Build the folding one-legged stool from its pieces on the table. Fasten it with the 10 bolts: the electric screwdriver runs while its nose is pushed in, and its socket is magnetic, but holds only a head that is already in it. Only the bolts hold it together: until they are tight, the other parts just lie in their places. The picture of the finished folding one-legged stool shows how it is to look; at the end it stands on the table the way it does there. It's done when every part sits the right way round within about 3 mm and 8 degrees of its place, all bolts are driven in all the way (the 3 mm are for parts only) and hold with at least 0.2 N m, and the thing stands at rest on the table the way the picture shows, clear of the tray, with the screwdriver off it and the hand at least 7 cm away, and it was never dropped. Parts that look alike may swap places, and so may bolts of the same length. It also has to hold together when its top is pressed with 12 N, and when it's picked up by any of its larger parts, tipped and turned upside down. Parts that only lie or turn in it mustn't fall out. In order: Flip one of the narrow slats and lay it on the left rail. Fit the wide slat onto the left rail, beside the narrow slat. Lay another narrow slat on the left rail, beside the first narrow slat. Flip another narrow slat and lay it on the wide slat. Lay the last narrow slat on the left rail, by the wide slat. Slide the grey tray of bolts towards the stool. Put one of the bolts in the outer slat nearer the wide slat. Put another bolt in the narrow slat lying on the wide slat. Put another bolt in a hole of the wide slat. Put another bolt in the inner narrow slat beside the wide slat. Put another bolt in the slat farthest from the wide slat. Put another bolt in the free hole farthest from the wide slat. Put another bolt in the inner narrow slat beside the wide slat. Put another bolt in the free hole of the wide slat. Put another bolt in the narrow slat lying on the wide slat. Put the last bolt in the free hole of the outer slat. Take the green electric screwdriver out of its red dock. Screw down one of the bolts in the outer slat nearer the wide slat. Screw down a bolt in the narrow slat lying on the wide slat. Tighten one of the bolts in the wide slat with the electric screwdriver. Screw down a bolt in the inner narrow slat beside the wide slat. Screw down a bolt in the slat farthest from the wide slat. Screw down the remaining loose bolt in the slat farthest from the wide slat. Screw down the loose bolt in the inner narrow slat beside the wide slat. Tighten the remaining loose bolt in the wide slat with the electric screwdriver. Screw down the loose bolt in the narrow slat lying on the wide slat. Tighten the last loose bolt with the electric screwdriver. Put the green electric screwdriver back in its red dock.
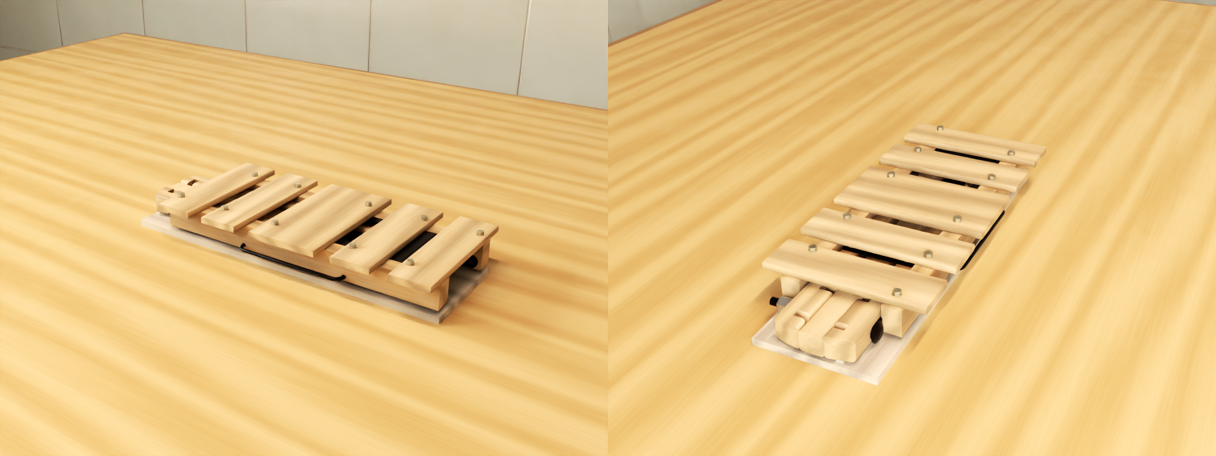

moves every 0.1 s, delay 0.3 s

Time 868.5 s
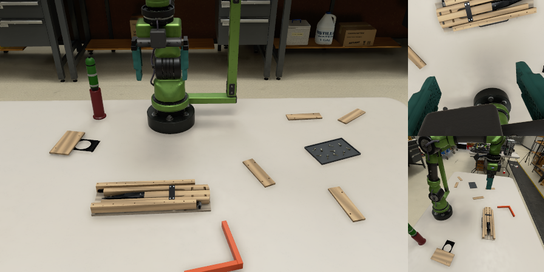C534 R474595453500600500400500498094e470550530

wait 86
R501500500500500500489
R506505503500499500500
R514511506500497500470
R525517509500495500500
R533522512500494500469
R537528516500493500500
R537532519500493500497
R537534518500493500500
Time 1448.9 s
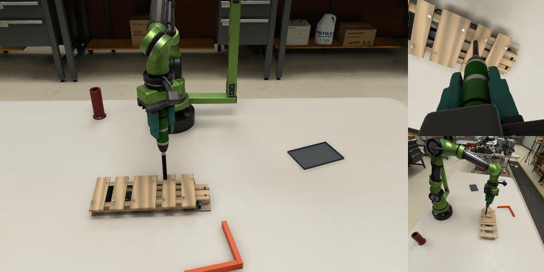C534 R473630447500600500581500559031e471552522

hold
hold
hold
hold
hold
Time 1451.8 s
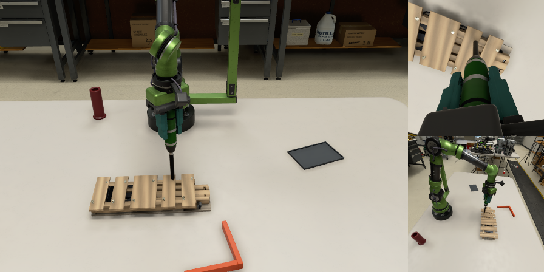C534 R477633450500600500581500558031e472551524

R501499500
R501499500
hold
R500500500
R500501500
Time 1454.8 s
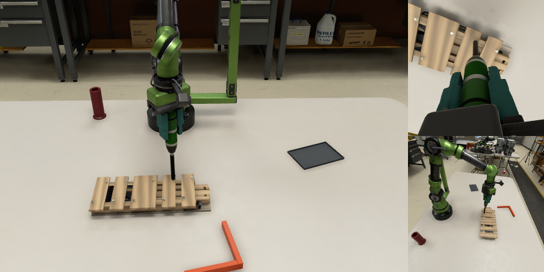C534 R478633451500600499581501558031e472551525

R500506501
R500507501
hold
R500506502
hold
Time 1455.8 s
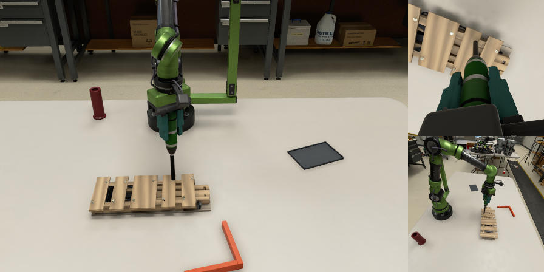C534 R478634451500600499581501558031e472551525

R499506502
R499507501
hold
hold
hold
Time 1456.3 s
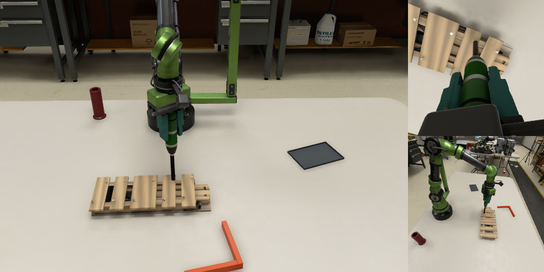C534 R478634451500600499581501558031e472551525

hold
hold
R500506501
hold
R500506501
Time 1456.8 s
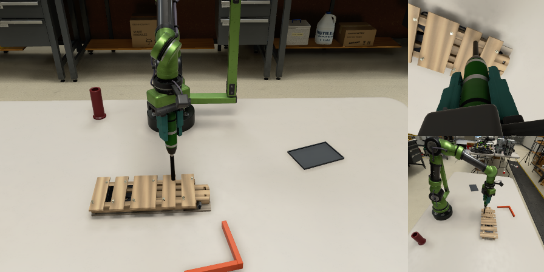C534 R477634451500600499581500558031e472551524

hold
hold
hold
hold
hold
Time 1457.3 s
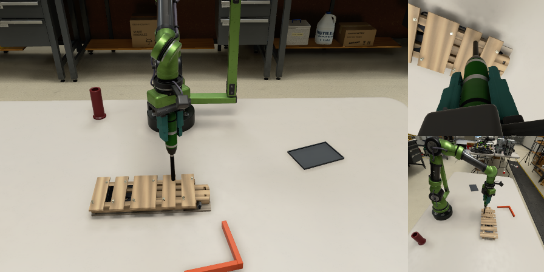C534 R478635451500600499581501558031e472551524

hold
hold
hold
hold
hold
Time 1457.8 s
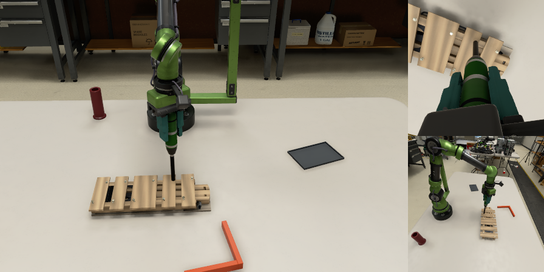C534 R478635451500600499581501558031e472551524

hold
hold
hold
hold
hold
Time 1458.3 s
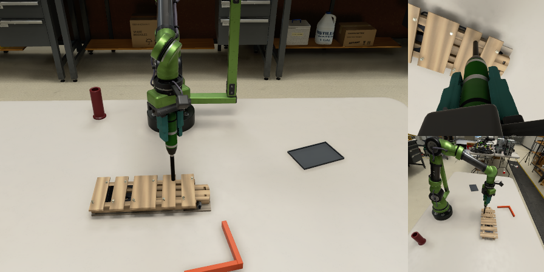C534 R478635451500600499581501558031e472551524

hold
hold
hold
hold
hold
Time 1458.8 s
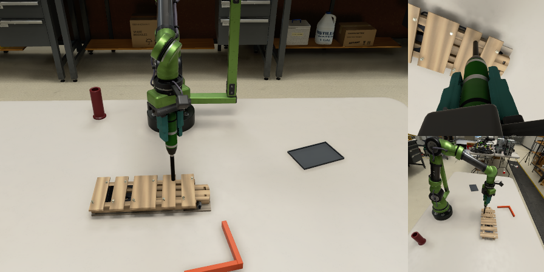C534 R478635451500600499581501558031e472551524

hold
hold
hold
hold
hold
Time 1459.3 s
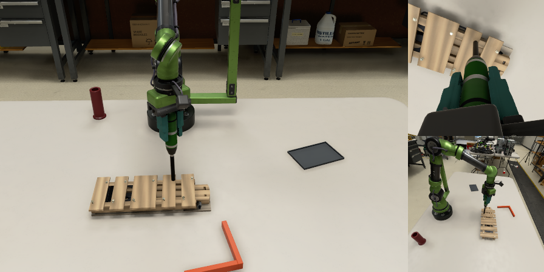C534 R478635451500600499581501558031e472551524

hold
hold
hold
hold
hold
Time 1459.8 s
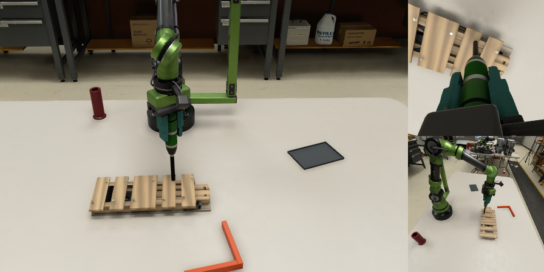C534 R478635451500600499581501558031e472551524

hold
hold
hold
hold
R500502500
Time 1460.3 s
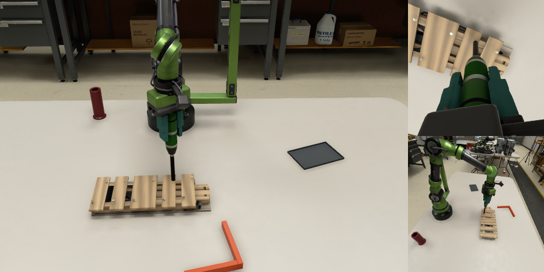C534 R478635451500600499581501558031e472551524

R500497499
R500496500500498500500
R500496500500495500500
R500492500
R501488500
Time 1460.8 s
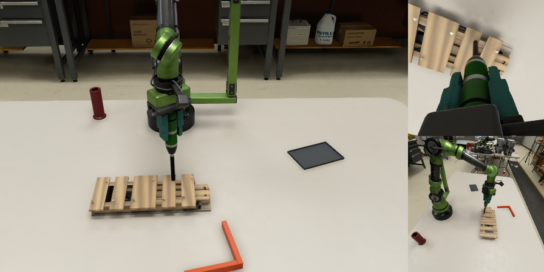C534 R478634451500600500581500558031e472551524

R506491498
R512495496500501500500
R517498495500502500500
R519498494500503500500
R517499496
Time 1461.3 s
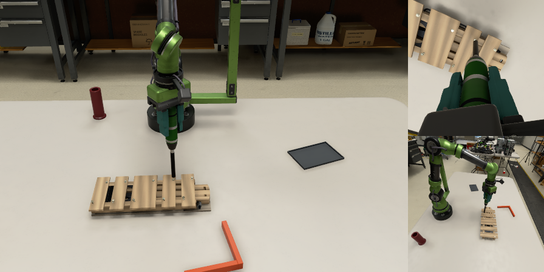C534 R479630450500600500579500562031e472551525

R512500497500501500500
R508500498
R504500499500501500500
hold
hold
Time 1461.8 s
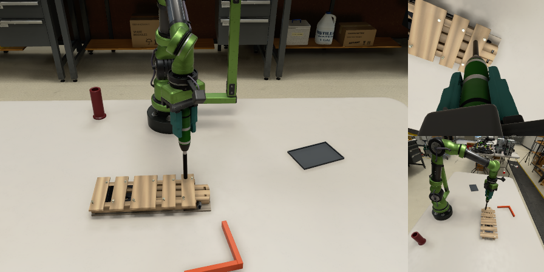C534 R487630448500600500581500559031e474552522

hold
R500499500
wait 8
R501499501
R503499505
R506500509
R506501508
R504502504
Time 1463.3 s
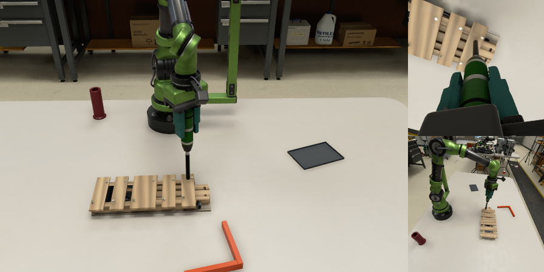C534 R488630448500600500581500558031e474552521

R502502502
R502502501
R501502501
R500503501
R499502501
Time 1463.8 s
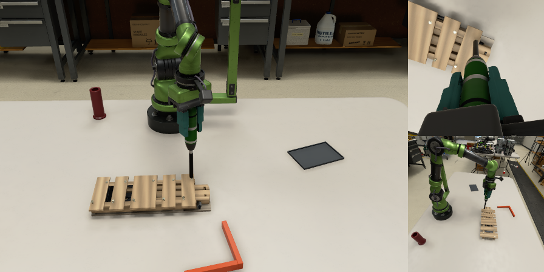C534 R490631451500600500581500558031e474551523

R499502500
R499503500
R500505500
R500505500
R500505500
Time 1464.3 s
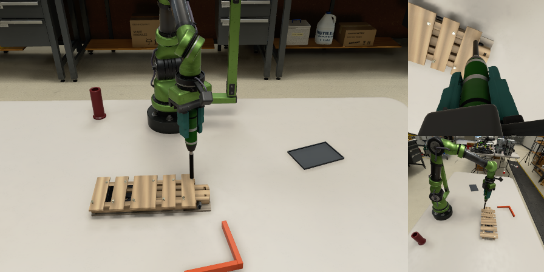C534 R490632451500600500581500558031e474551523

R500504501
hold
R500504501
R500504501
R500504501
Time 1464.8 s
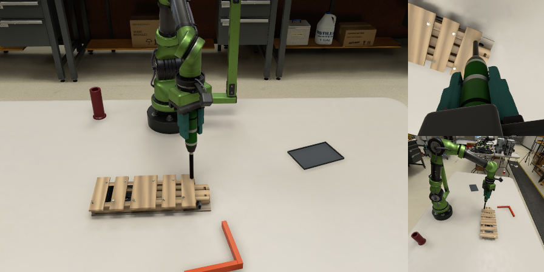C534 R490633451500600500581500558031e474551523

hold
hold
hold
hold
hold
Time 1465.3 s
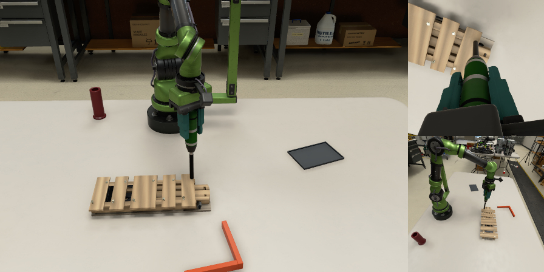C534 R490633451500600500581500558031e474551523

hold
hold
R499504501
R500506501
R500507501
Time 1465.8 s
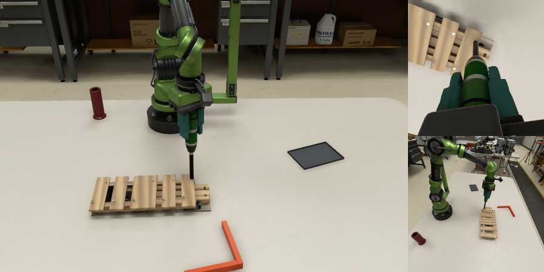C534 R490633451500600500581500558031e474551523

R500507501
hold
hold
R500506500
hold
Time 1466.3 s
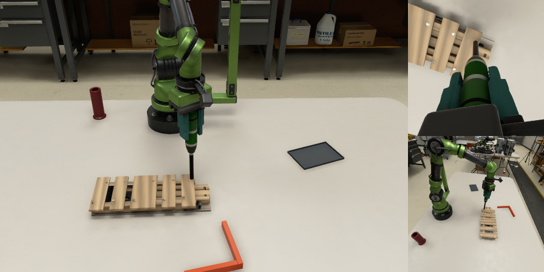C534 R490634451500600500581501558031e474551523

hold
R500506501
hold
R500506501
hold
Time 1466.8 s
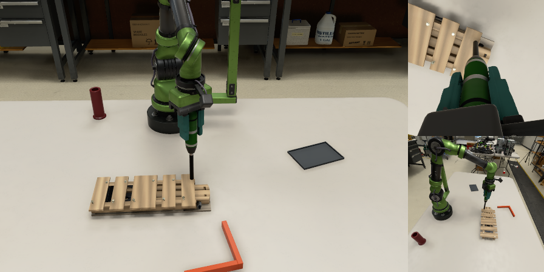C534 R490634451500600500581500558031e474551523

hold
R500506500
hold
hold
R500506501
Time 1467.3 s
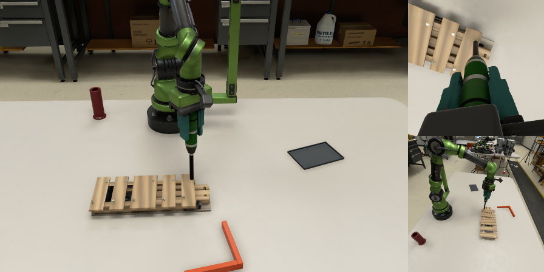C534 R490634451499600500581500558031e474551523

hold
R499506501
hold
hold
R500505501500500500500
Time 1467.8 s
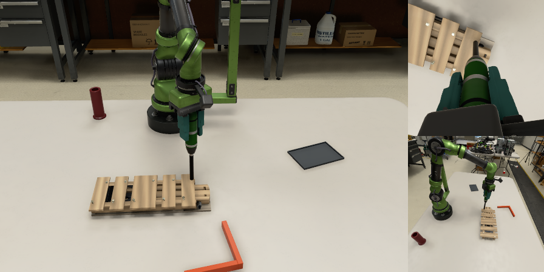C534 R490635451499600500581500558031e475551523

hold
hold
hold
hold
hold
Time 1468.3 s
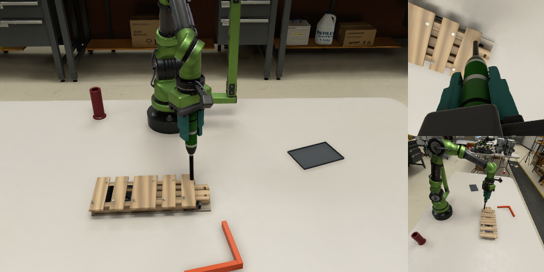C534 R490635451500600500581500559031e474551523

hold
hold
hold
hold
hold
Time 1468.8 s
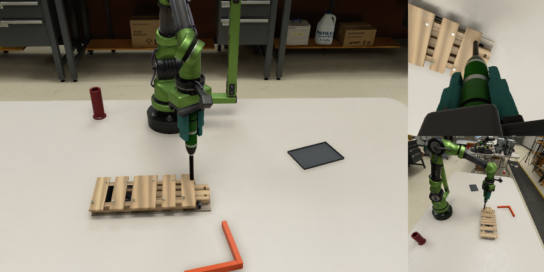C534 R490635451500600500581500558031e474551523

R500504500
R499500499
R499496499
R500496499500497500500
R500496500499496500500
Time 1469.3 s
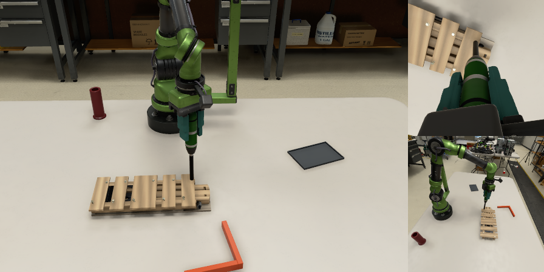C534 R490635451500600500581500558031e474551523

R501491500499497500500
R501487497
R500492487
R499498475500501500500
R500500466500503500500
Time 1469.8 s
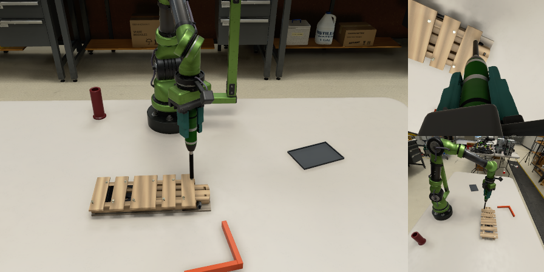C534 R490631451500600500579500561031e474551524

R501498463500503500500
R500498470500502500500
R499499480
R499499490
R500499496
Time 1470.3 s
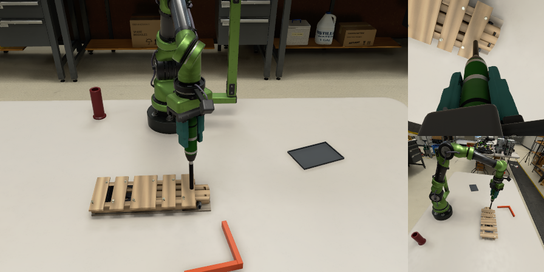C534 R490630436500600500581500559031e476555512

hold
hold
R500499500
hold
hold
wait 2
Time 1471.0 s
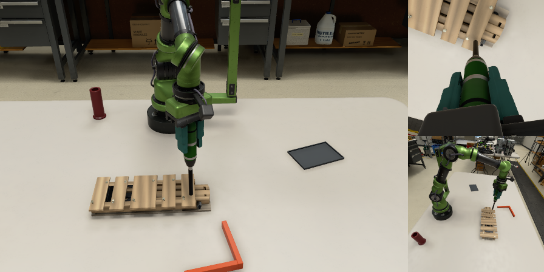C534 R490630432500600500581500559031e477558507

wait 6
R495499499
R489499498
R487501498500501500500
R491503499
R495503500
R498502500
R499502500
R500502500
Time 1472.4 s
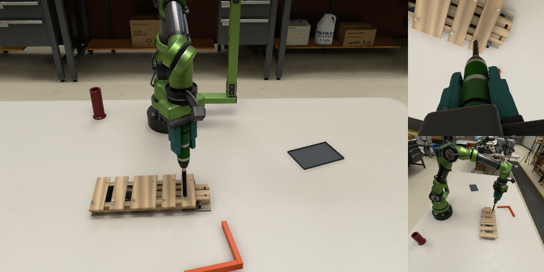C534 R486631432500600500581500558031e476558507

R500502500
R500502500
R500503501
R500504501
hold
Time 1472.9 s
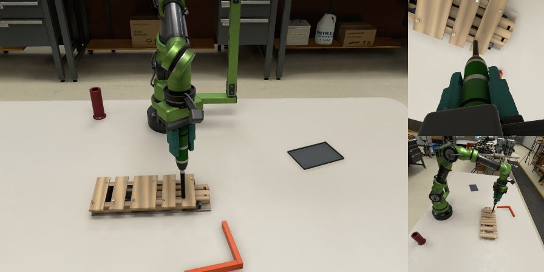C534 R485632432500600500581500558031e476558507

hold
R500502501
R500500501
R500499500
R501498500
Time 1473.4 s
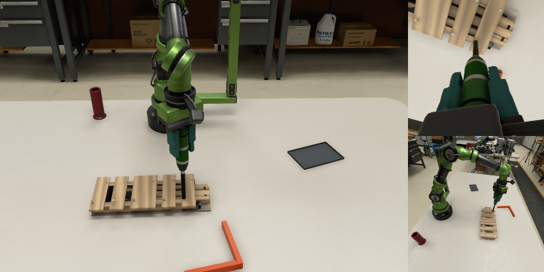C534 R485633432500600499581500558031e476558507

hold
R500498499
R500500499
R500502500
hold
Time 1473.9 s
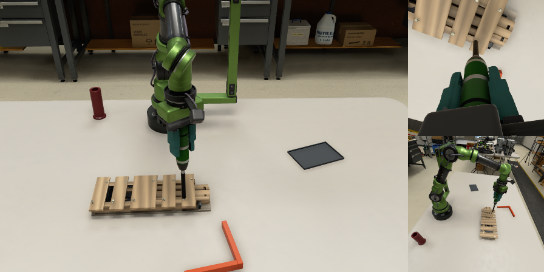C534 R486632432500600500581500558031e476558507

hold
hold
hold
hold
hold
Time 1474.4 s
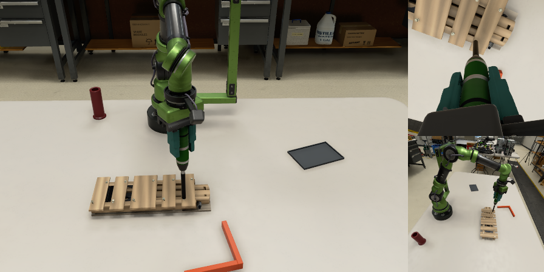C534 R486632431500600500581500558031e476558507

R500502500
R500503501
R500505501
R500505501
R500505501
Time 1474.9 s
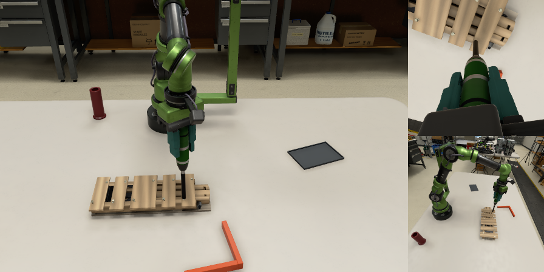C534 R486633431500600500581500558031e476558507

hold
hold
R499504501
hold
hold
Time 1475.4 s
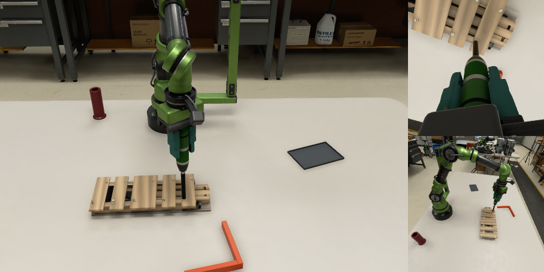C534 R486633432500600499581500558031e476558507

hold
R500504501
hold
R500504502
hold
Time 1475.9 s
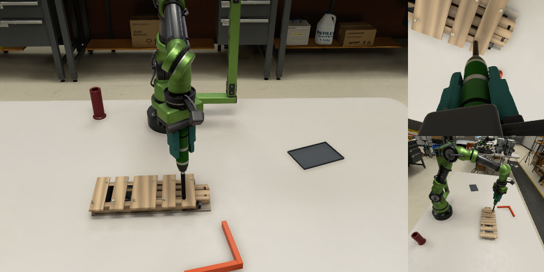C534 R486633432500600499581500558031e476558507

hold
hold
hold
R500504501
R500507501
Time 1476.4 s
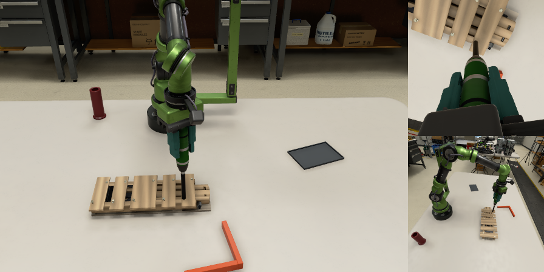C534 R486633432500600499581501558031e476558507

R499508501
hold
hold
hold
R500507501
